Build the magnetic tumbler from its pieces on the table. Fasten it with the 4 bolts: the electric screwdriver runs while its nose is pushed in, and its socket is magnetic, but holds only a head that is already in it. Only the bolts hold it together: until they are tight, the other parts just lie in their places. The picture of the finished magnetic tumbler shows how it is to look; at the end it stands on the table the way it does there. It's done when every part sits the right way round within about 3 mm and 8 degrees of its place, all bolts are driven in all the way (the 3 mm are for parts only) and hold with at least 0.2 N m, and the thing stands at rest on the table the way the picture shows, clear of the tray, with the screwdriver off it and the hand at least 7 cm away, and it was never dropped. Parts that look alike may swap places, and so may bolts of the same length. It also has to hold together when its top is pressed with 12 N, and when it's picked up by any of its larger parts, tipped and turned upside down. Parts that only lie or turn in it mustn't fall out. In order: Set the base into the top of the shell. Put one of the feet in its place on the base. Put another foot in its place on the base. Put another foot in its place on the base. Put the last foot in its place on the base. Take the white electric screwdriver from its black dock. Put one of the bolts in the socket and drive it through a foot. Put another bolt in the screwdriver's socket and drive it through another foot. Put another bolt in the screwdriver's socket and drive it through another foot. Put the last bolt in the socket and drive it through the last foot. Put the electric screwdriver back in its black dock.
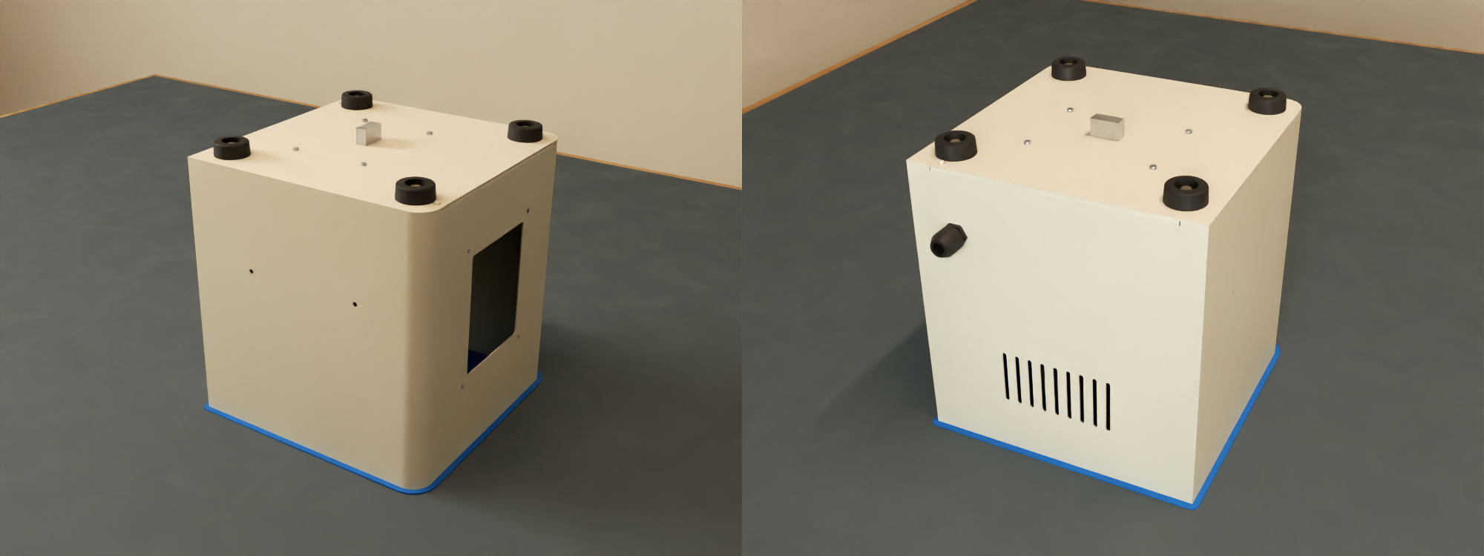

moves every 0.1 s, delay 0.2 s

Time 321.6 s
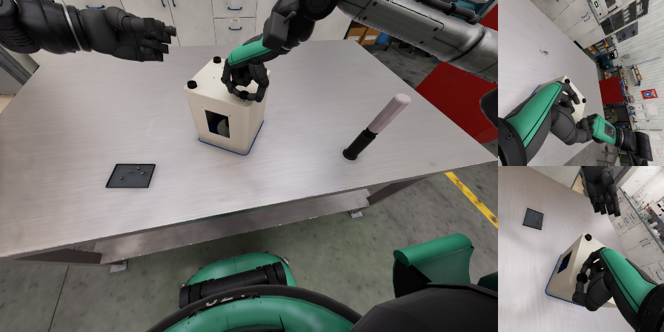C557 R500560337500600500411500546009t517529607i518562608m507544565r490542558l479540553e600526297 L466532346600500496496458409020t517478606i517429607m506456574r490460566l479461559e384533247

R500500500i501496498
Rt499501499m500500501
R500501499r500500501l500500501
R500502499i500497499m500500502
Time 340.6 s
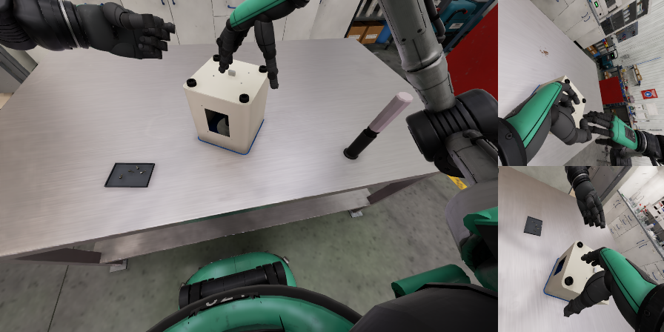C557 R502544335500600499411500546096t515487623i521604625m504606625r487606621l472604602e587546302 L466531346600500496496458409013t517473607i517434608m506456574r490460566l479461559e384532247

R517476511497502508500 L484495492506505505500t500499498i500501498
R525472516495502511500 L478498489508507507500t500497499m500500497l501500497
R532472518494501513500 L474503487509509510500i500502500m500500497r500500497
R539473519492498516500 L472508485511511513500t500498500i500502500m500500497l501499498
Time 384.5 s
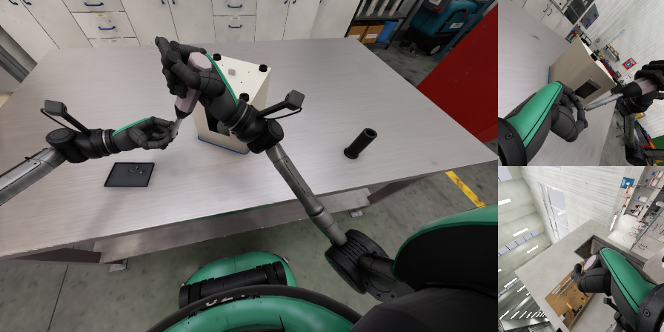C557 R470528308425454453470461587000t534560605i520536572m505536572r491533570l478530568e564599256 L458581319595512471472493404000t519459606i519447607m507456563r490457556l478458551e386561229

L500499499
hold
Li501506496
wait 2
Le503505498
L501499499
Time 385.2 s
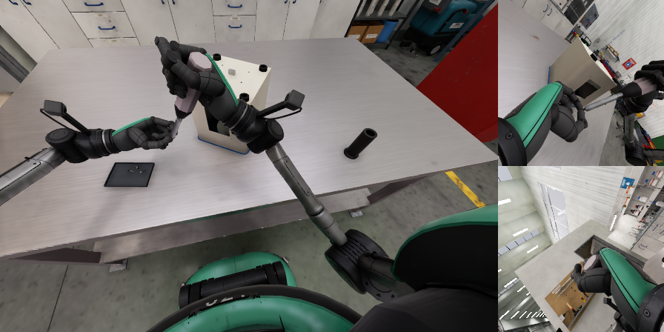C557 R470528308425454453470461587000t535560605i520536572m505536572r491533570l478530568e564599256 L458581319595512471472493404000t518459606i519447607m507456563r490457556l478458551e386561229

L502500499
Le503506499
Rm500505479
Rt500512492 L502500499
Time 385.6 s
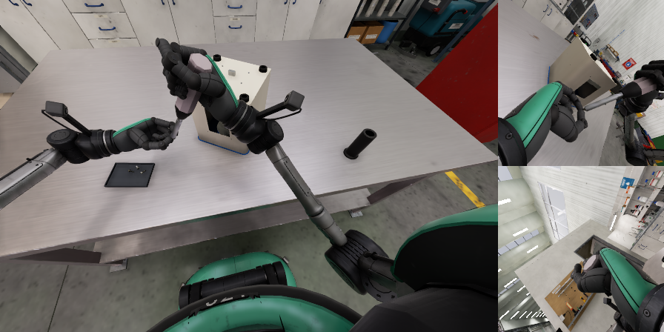C557 R470529309424454453470461587000t535560605i520536572m505536572r491533570l478530568e564599256 L458581319595512471472493404000t518459606i519447607m507456563r490457556l478458551e387564229

L502500499501500501500e502504498
L500499499502500505500
L499498500503500509500
Rt499512493 L499497500503501511500
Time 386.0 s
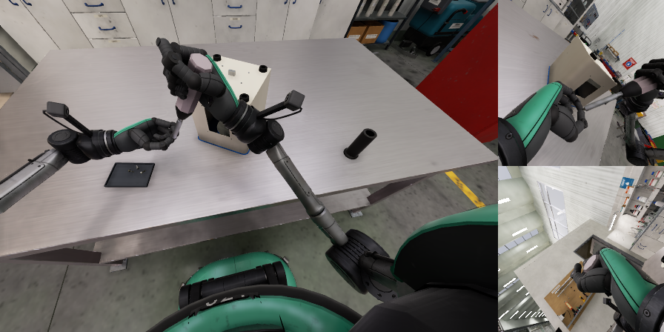C557 R470529309424455453469461587000t535561604i520536572m505536572r491532570l478530568e565599256 L459581319595515471472493404000t518459606i519447607m507456563r490457556l478458551e387565228

L499497500504499510500
L499498499506494506500
L499499499507489501500
Rt498512493 L500500498507487499500
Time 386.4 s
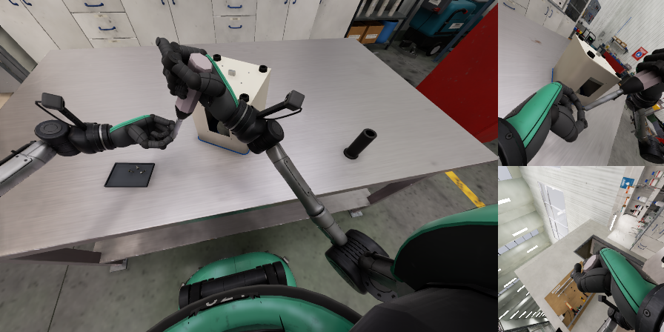C557 R470529309425454453470461587000t535560605i520536572m505536572r491532570l478530568e564599256 L458581319593530478478497402000t518459606i519447607m507456563r490457556l478458551e385561226

L500500498507487498500
L500500498508487498500
L500500498508486499500
L501500499508486499500
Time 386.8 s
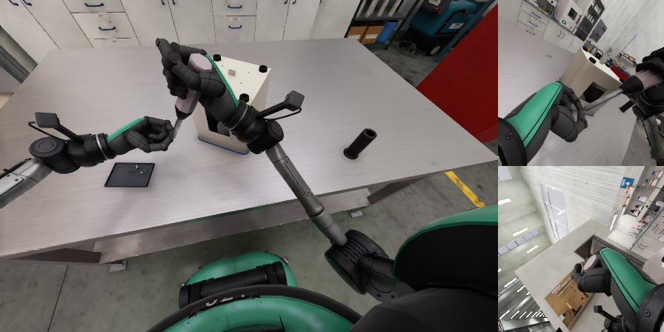C557 R470529309425454453470461587000t535560605i520536572m505536572r491532570l478530568e564599256 L458581320596529497495507400000t518459606i519447607m507456563r490457556l478458551e384561218

L501500499508487498500
L501500499507487498500
L501500499506489498500
L500499499504494499500
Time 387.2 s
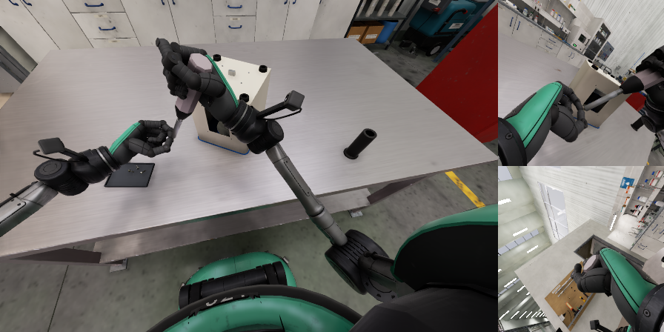C557 R470529309425454453470461587000t534560605i520536572m505536572r491532570l478530568e564599256 L458581320594527520515518403000t518459606i519447607m507456563r490457556l478458551e386565209

L501499499501499500500
L501499500497506500500
L501500501493512501500
L500499502492513502500
